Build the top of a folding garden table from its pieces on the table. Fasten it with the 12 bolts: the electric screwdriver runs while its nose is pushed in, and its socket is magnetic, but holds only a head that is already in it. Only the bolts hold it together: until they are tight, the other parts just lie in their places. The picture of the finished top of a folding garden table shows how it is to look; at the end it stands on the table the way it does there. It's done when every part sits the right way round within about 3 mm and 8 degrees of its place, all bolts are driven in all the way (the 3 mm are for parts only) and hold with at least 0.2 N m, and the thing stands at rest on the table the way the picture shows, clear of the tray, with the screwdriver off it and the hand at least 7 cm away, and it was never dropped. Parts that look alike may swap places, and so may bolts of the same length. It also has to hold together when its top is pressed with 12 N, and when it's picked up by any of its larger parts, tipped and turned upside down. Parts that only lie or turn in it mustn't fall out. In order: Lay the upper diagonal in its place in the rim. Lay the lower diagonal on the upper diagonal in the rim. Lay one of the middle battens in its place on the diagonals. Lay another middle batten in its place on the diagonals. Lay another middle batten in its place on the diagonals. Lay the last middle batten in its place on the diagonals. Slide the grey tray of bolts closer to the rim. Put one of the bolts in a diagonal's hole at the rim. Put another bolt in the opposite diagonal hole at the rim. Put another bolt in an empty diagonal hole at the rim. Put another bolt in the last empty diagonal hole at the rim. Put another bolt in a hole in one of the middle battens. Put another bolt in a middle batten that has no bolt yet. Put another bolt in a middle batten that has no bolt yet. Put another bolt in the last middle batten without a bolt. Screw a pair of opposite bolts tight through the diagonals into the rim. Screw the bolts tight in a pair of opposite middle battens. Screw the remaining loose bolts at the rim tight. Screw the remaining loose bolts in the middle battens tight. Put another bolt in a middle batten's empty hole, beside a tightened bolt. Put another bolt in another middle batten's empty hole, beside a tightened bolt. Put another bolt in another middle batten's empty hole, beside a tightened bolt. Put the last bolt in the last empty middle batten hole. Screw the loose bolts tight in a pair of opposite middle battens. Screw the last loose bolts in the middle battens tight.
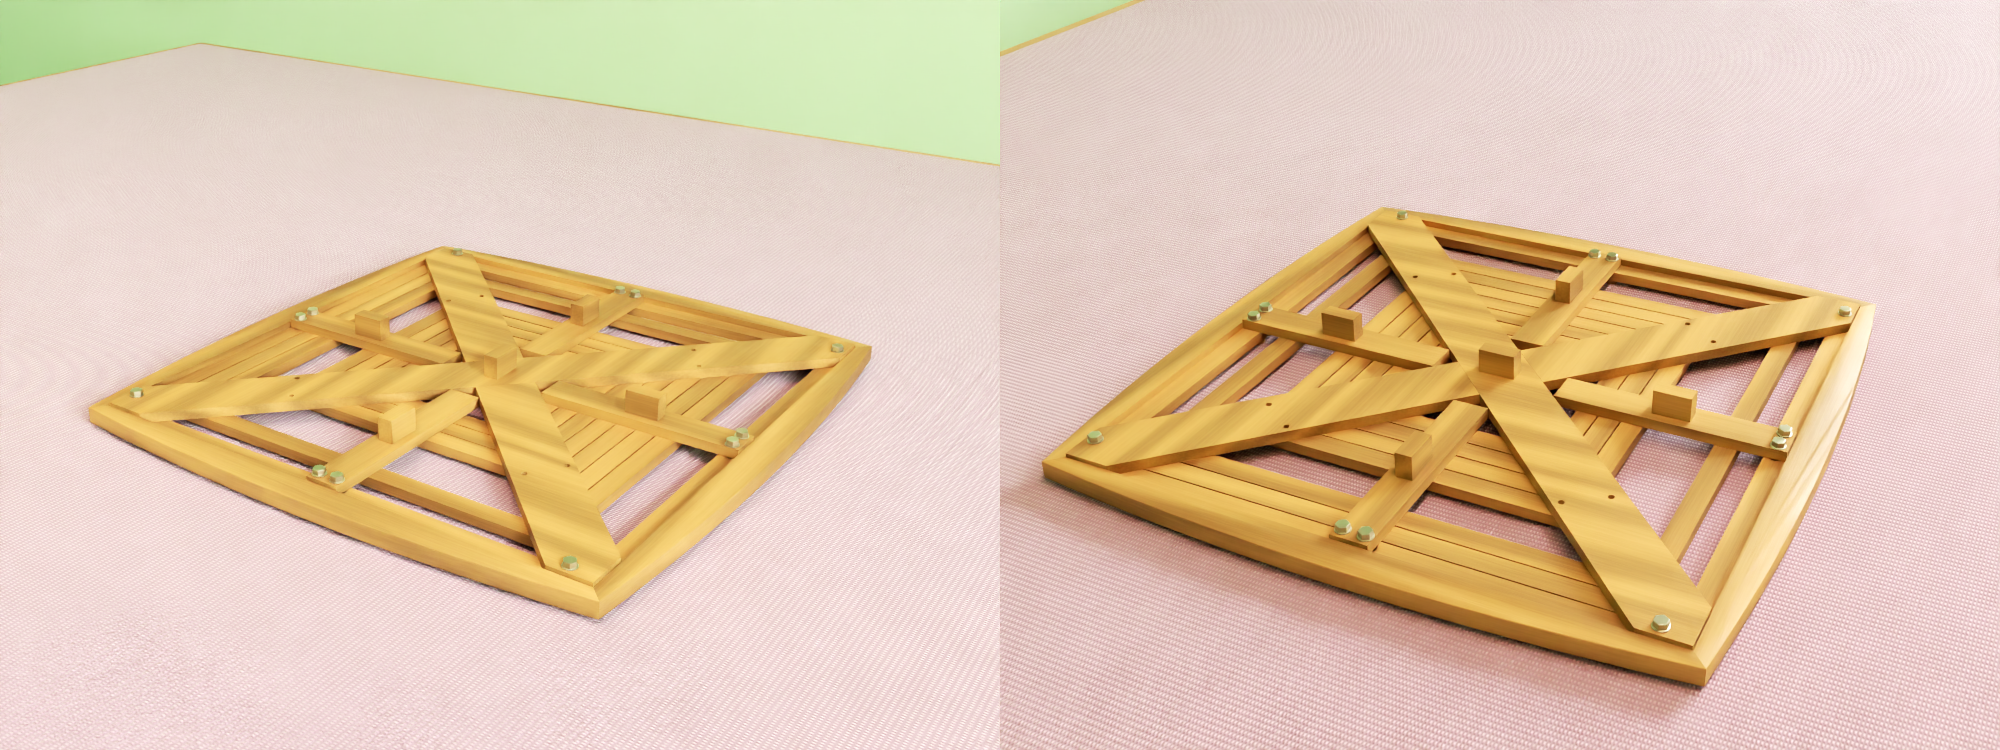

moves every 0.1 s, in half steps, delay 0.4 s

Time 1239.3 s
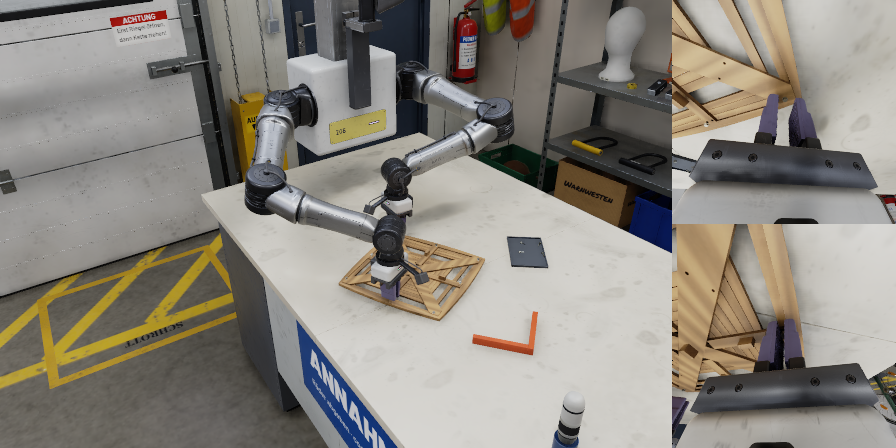C530 R522718530499600501437500422006e448651556 L533714602498600500455499589017e607642629

R500502500500614500500 L544496473500434500500
R500502500500612500500 L544496471500434500500e518498514
R500502500500612500500e500506500 L544496471500432500500
R500502500500612500500 L544494471500432498500
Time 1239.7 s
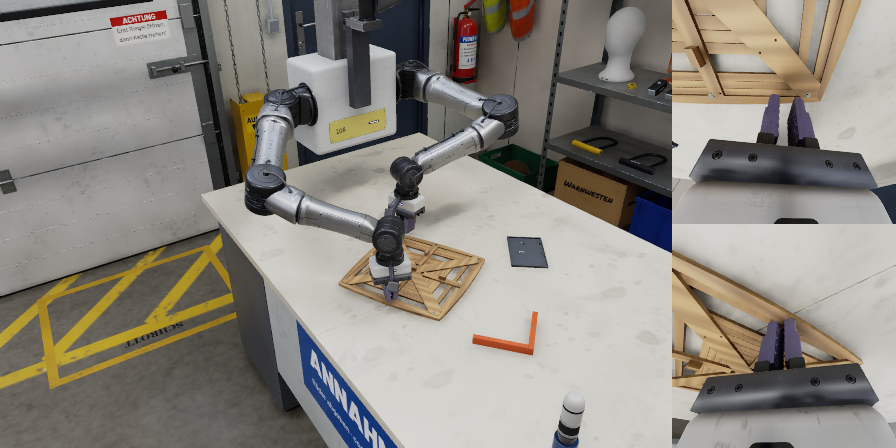C530 R522718530500600502400500494006e448651556 L541711596498600500423499563014e611641631

R500502500500612500500 L544496473500436498500
R500502500500612500500 L540500475500438500500
R500502500500612500500 L536502477500444500500
R502502500500614500500 L528512484500460500500
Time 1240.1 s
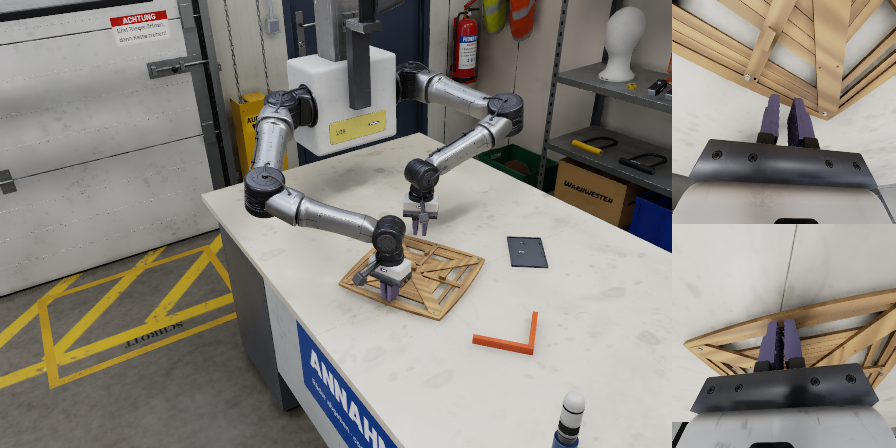C530 R523718530501600501438500578006e448653556 L553710589499600499401499510014e616641636

R502502500500612500500 L516520492500478500500
R502502500498612500500 L506526496500490500500
R502502500498612500500 L502526498
R502502500500612500500 L500520500
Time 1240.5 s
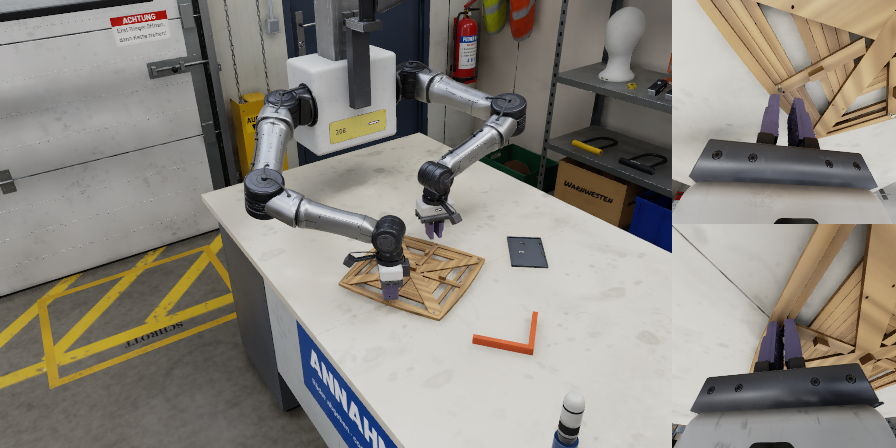C530 R524718529501600501519499598006e448655557 L561711585499600499405499470014e618643638

R502502500500614500500 L500512500
R502502500500614500500e500506502 L500506500
R502502500500612498500
R502502500500612498500
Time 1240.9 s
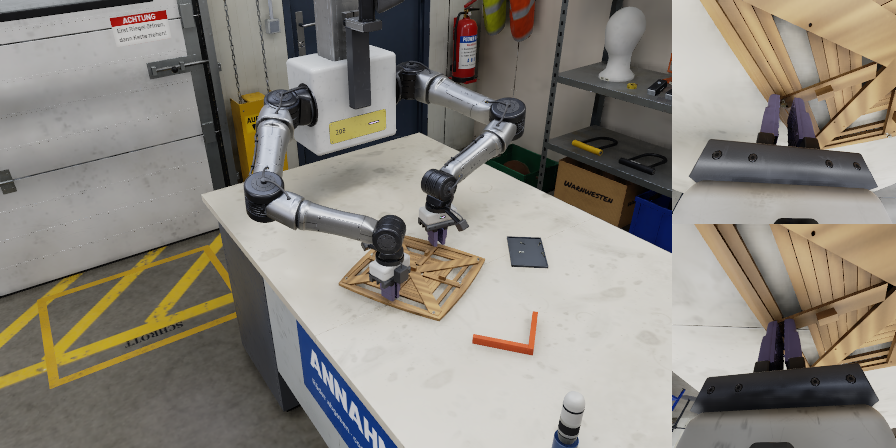C530 R524718529501600499581500559006e447657557 L561716584499600499406499466014e618646638

R500502500500612500500
R502502500500612500500
R502502500500612500500
R502502500500612500500
